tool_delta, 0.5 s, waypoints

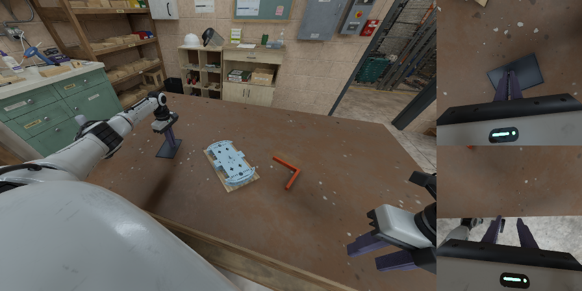R 344 417 71, 0 100 0, 88 0 -47, 44. L -250 539 590, 5 100 -2, -39 0 -92, 6. Base. Head 33 43. Camera 560, 0 68 73, 100 0 0

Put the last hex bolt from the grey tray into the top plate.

R500499499 L549493462509514444494 B500500500
